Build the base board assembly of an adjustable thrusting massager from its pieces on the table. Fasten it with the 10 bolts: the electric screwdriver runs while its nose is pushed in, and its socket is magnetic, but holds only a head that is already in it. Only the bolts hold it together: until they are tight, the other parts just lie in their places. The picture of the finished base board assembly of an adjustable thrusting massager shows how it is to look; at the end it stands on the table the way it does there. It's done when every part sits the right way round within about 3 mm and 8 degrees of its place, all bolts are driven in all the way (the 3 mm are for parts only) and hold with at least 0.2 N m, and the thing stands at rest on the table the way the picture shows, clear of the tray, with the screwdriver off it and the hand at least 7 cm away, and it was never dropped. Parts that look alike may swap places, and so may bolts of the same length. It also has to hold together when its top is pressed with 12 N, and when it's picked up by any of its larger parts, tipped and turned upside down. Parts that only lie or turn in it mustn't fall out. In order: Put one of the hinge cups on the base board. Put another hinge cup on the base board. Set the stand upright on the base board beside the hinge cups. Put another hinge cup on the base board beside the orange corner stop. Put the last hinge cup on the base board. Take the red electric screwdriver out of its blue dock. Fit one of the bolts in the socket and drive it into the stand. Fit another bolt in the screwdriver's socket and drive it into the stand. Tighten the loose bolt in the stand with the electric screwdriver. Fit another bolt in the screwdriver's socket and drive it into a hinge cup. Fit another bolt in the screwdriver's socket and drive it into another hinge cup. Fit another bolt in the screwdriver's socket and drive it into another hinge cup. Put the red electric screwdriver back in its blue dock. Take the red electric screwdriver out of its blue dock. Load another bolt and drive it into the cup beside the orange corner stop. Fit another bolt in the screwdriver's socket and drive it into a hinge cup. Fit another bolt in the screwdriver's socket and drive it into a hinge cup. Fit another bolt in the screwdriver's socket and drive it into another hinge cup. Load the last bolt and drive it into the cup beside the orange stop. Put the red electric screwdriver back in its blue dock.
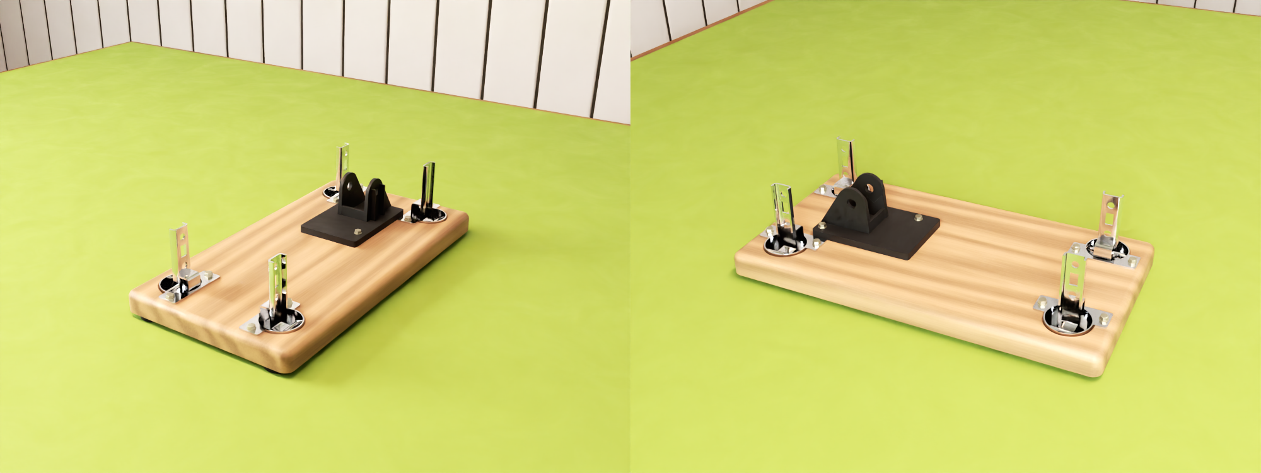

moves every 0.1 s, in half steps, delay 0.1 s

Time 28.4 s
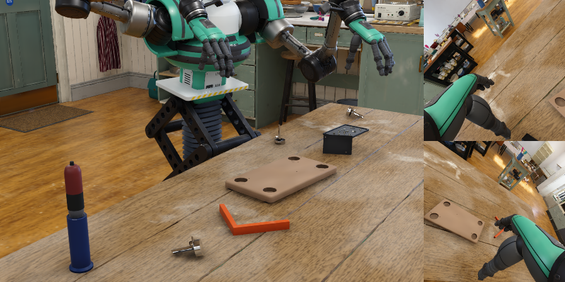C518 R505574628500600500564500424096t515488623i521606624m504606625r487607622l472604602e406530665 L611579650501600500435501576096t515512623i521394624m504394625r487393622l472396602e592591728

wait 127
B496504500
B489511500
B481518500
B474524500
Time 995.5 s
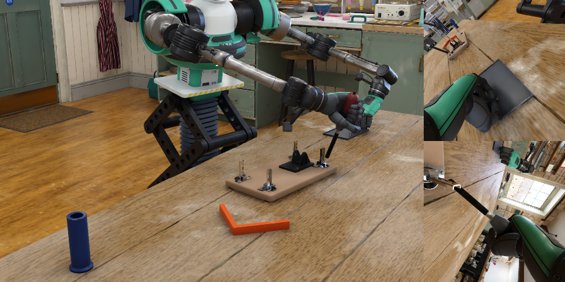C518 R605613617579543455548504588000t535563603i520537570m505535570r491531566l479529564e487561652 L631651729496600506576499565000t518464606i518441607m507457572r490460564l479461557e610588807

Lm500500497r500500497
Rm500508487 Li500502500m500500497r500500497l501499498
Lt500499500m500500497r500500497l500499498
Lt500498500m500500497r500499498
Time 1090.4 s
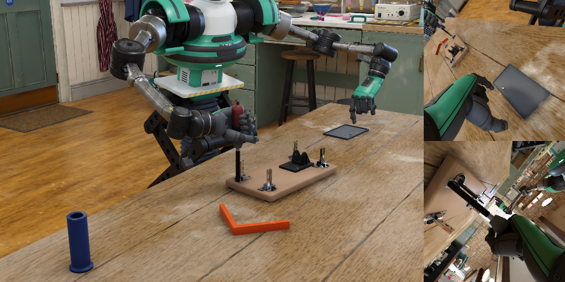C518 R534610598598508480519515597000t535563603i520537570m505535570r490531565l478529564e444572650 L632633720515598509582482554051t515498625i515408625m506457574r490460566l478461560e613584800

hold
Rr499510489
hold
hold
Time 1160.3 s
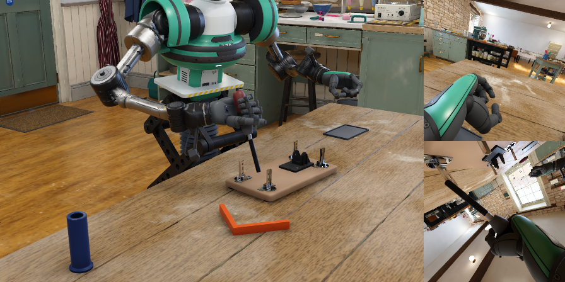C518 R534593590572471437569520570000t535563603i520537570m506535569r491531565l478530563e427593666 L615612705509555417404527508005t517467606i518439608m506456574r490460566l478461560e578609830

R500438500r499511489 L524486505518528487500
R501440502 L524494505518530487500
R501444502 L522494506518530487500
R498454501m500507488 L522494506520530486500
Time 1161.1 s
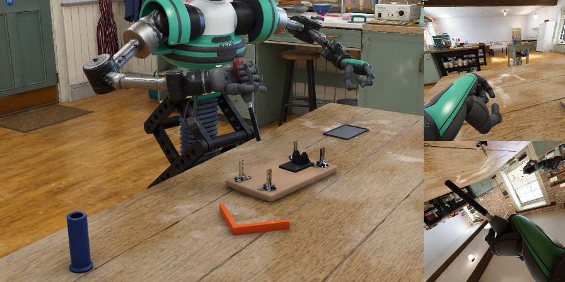C518 R534574590572471437569520570000t535563603i520537570m506535569r491531565l478530563e424584663 L624608707491575435422536552005t517467606i518439608m506456574r490460566l478461560e601572836

Rr499511490 L520494503520530486500
L521494504520528486500
L523494503517528486500
L523494503517530486500
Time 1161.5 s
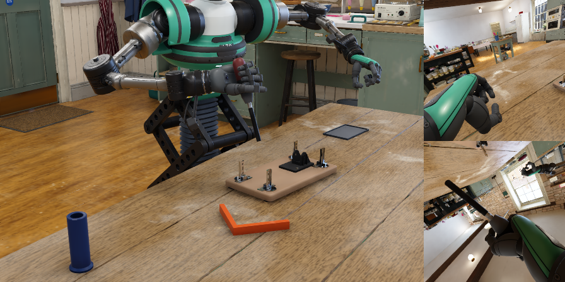C518 R534574590572471437569520570000t535563603i520537570m506535569r491531565l478530563e424584663 L628607708487585449439534572005t517467606i518439608m506456574r490460566l478461560e606560833

Rm499507488 L523494503520530486500
L521494504520530486500
Rl501510484 L519494505520530486500
L519494505517530486500
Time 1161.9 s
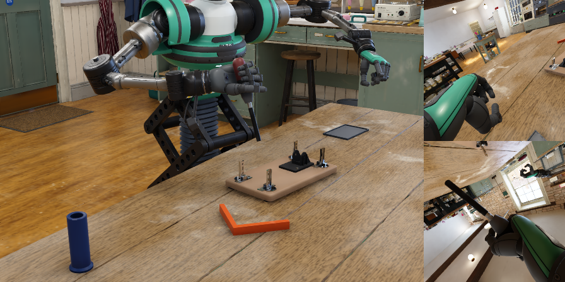C518 R534574590572471437569520570000t535563603i520537570m505535569r491531565l478530563e424584663 L633607709486593465460528587005t517467606i518439608m506456574r490460566l478461560e609553828

L518494504517530486500
L518496504520530486500
Rm500507488 L518496504520530486500
Rl500510485 L521496504520530486500
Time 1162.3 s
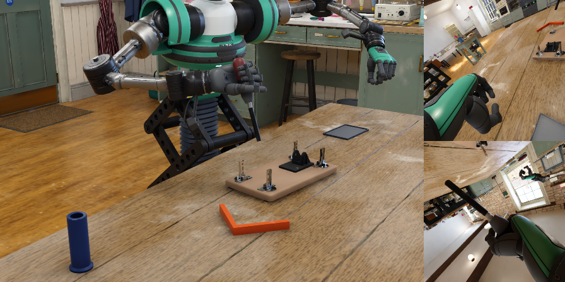C518 R534574590572471437569520570000t535563603i520537570m505535569r491531565l479530563e424584663 L637606711490598480482518597005t517467606i518439608m506456574r490460566l478461560e612546821

L521496504517530486500
L518498504517528486500
L513506502515522489500
L507518501509514492500
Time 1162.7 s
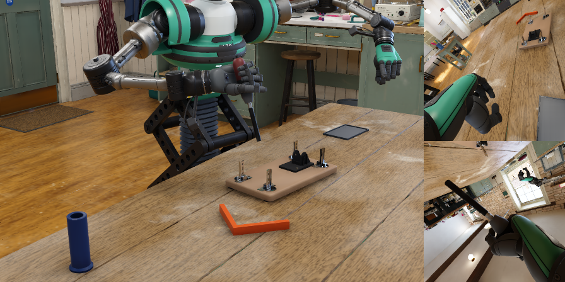C518 R534574590572471437569520570000t535563603i520537570m505535569r491531565l479530563e424584663 L642606712498600495505505600005t517467606i518439608m506456574r490460566l478461560e614542813

Rm501507488 L503522501505508497500
Rr498511490 L501512502502502499500
L499502503
hold
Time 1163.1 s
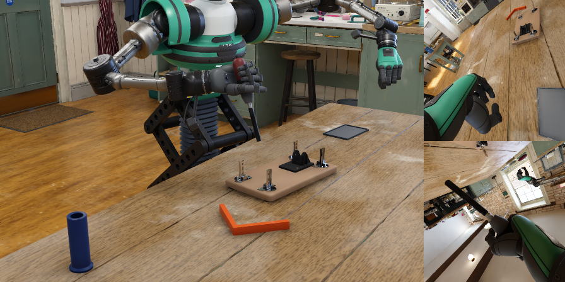C518 R534574590572471437569520570000t535563603i520537570m506535569r491531565l479530563e424584663 L643609712500600500512500599005t517467606i518439608m506456574r490460566l478461560e615541810

hold
hold
Rl499510485 B501497500
Rr499511490 B502490500
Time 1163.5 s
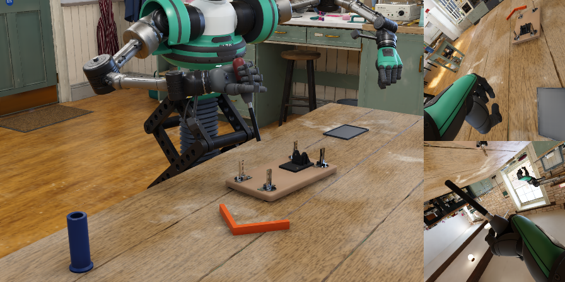C518 R534574590572471437569520570000t535563603i520537570m506535569r491531565l479530563e424584663 L643609712501600500512500599005t517467606i518439608m506456574r490460566l478461560e615541810

Rm500507488 B504481499
B506472499
B507463498
B509455498
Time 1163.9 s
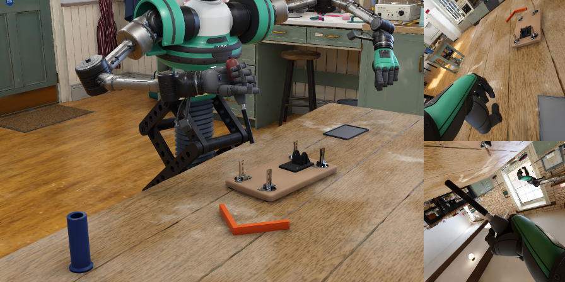C518 R528574583572471437569520569000t535563603i520537570m506535569r491531565l478529563e419584657 L637609705500600500512500599005t517467606i518439608m506456574r490460566l478461560e610541804

R497498499l500510485 B511449498
B512443498
B512438498
B513434498
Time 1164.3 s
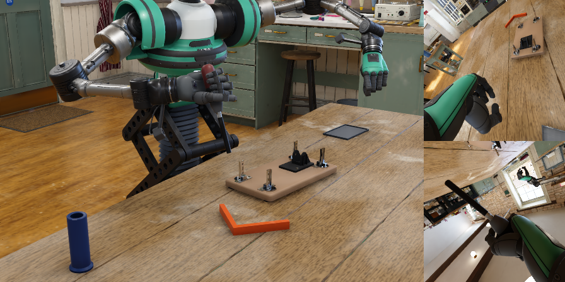C518 R512574564571471436570520569000t535563603i520537570m506535569r491531565l478529563e405584641 L622609686500600500513500599005t517467606i518439608m506456574r490460566l478461560e597541786

B514431497
B515430497
Rm499507488 B515430497
B514432497
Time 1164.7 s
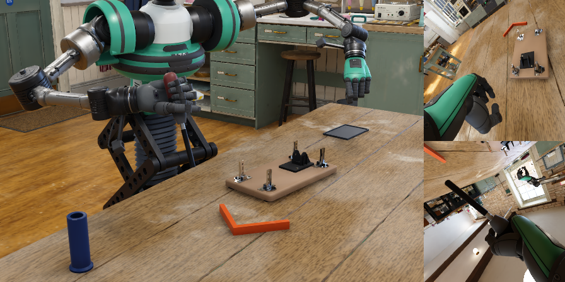C518 R492574541571471436570520569000t535563603i520537570m506535569r491531565l478529563e385584619 L603609662501600500513500599005t517467606i518439608m506456574r490460566l478461560e579541763

B513435497
B512439498
B511443498
B510449498
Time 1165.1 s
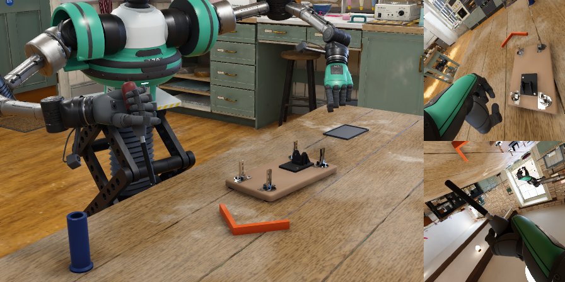C518 R472574519570471435571520568000t535563603i520537570m505535569r491531565l478529563e366584598 L584609639501600500514500599005t517467606i518439608m506456574r490460566l478461560e561541740

Rm500507488 B509457498
B508465499
B506473499
Rl501510485 B504482499
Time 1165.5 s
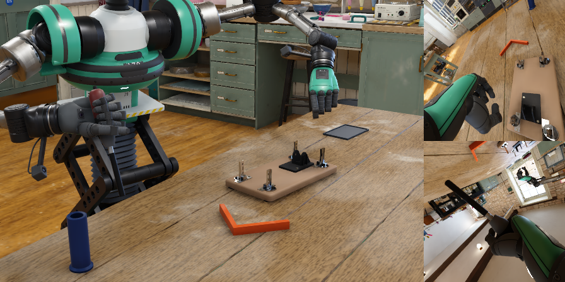C518 R460574505570471435571519568000t535563603i520537570m505535569r491531565l478529563e353584583 L573609625501600500514500599005t517467606i518439608m506456574r490460566l478461560e549541725

Rm501507488
hold
Rl500510485
hold
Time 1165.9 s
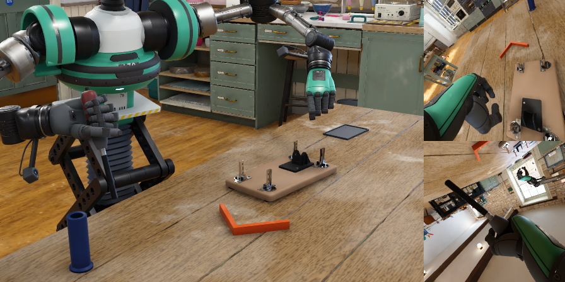C518 R458574503570471435571520568000t535563603i520537570m506535569r491531565l479530563e350584580 L571609622501600500515500599005t517467606i518439608m506456574r490460566l478461560e546541721

hold
hold
hold
hold
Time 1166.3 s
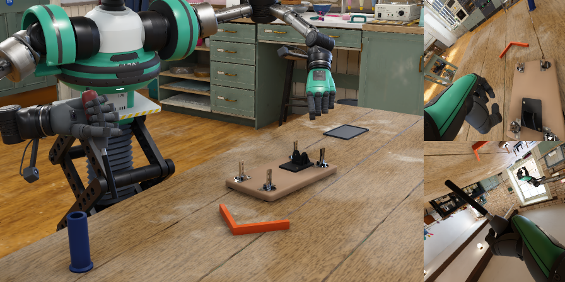C518 R458574503570471435571519568000t535563603i520537570m506535569r491531565l479530563e350584580 L571609622501600500515500599005t517467606i518439608m506456574r490460566l478461560e546541721

hold
Rm500507488
hold
Rr499511491
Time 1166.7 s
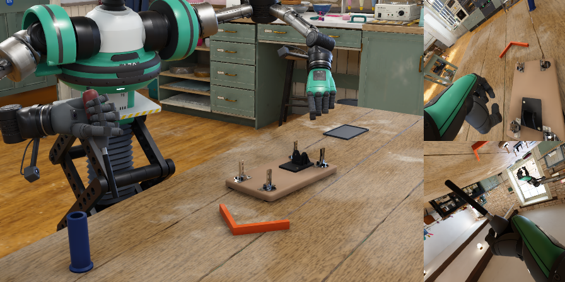C518 R458574503570471435571520568000t535563603i520537570m506535569r491531565l479530563e350584580 L571609623501600500515500599005t517467606i518439608m506456574r490460566l478461560e546541721

hold
hold
hold
hold
Rm499507488
Rr499511490
Rl499510486
hold
hold
hold
Rm500507488
hold
hold
Rl500510485
Rm501507488r498511490
hold
hold
hold
hold
hold
hold
Rr499511490
hold
Rm500507488
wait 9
Rl501510484
Rr499511489
hold
hold
Rm499507488
Rl500510485
hold
hold
hold
hold
Rm500507488r499511490
hold
hold
hold
Rl499509485
Rm501507488
hold
Ri501507486
Rl500510485
hold
hold
hold
R489500501504498502500l500510485
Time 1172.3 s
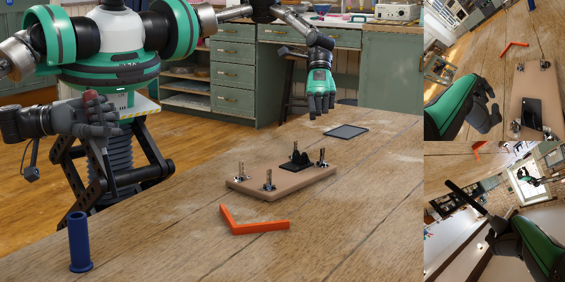C518 R458574503570471435571520568000t535563603i520537570m506535569r491531565l478529563e350584580 L571609623501600500515500599005t517467606i518439608m506456574r490460566l478461560e546541721

R470502503509496508500m500507488
R445504501517494513500
R425508501523492519500
R415508504527492524500r498511490
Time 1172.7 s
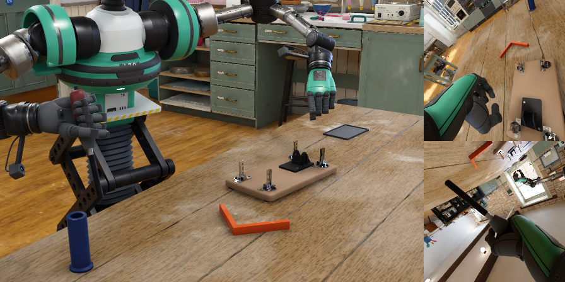C518 R450576504574481435567518571000t535563603i520537570m506535569r491531565l478529563e345579581 L571609623500600500515500599005t517467606i518439608m506456574r490460566l478461560e546541721

R416508506527490524500
R430506506525492520500
R446506503519494517500
R465504504511496512500
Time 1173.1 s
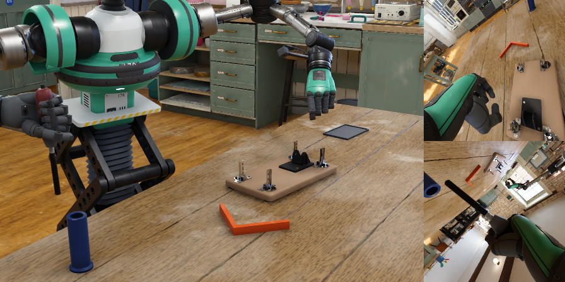C518 R434578505579504438561515578000t535563603i520537570m506535569r491531565l478529563e337564584 L571609623501600500515500599005t517467606i518439608m506456574r490460566l478461560e546541721

Rr499511490l501510485
R496498500m499507487
hold
hold
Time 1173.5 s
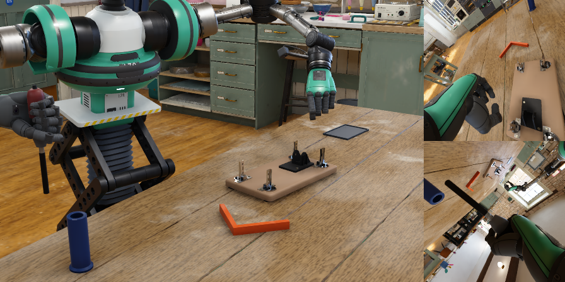C518 R431579505579508440559514579000t535563603i520537570m505535569r491531565l479530563e336560585 L571609623501600500515500599005t517467606i518439608m506456574r490460566l478461560e546541721

Rl500510485
hold
hold
hold
Rm500508488
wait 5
Rm501507488
hold
Ri501507485
hold
Rl499510485
hold
hold
Rm500507488
hold
hold
Rl500510485
hold
hold
Rm499508488
Rr499511491
hold
hold
hold
R509498495
R524500486m500507488r499511490
R542502476503500501500
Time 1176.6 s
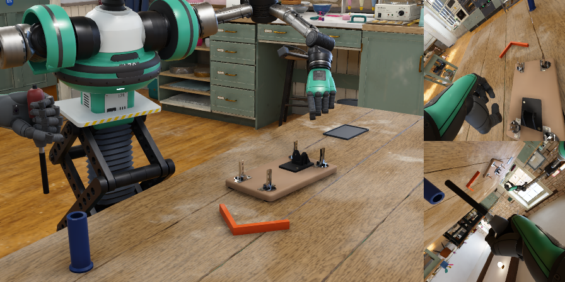C518 R432579504579508440559514579000t535563603i520537570m505535569r491531565l478529563e337562584 L571609623501600500515500599005t517467606i518439608m506456574r490460566l478461560e546541721

R553504468
R558504465
R557508467500500500500
R543514475
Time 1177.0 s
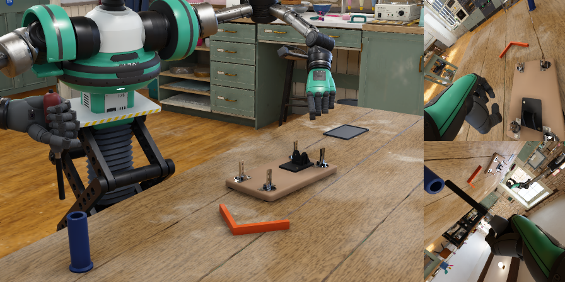C518 R442580498580509440559513580000t535563603i520537570m505535569r491531565l478529563e348575578 L571609622501600500515500599005t517467606i518439608m506456574r490460566l478461560e546541721

R523526487
R505532497m501507488l501510485
R500534500
R500532500
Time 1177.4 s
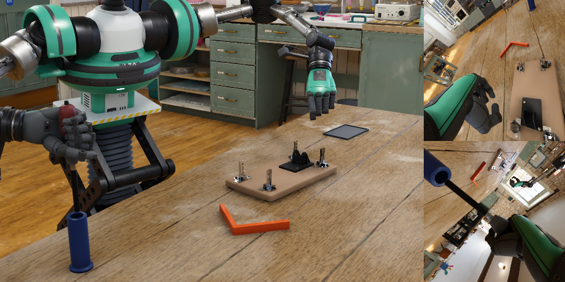C518 R449586494580508440558513580000t535563603i520537570m505535569r491531565l479530563e355580575 L571609623501600500515500599005t517467606i518439608m506456574r490460566l478461560e546541721

R500538500
R498544501l500510485
R498550504
R498552504
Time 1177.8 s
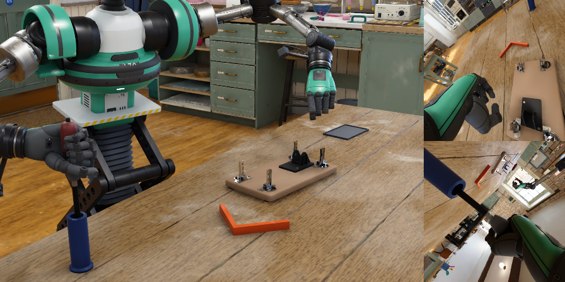C518 R449594494580508440559514580000t535563603i520537570m506535569r491531565l479530563e356583576 L571609623501600500515500599005t517467606i518439608m506456574r490460566l478461560e546541721

R498550501m500507488
R499544498r498511490
R500536500
R501528502
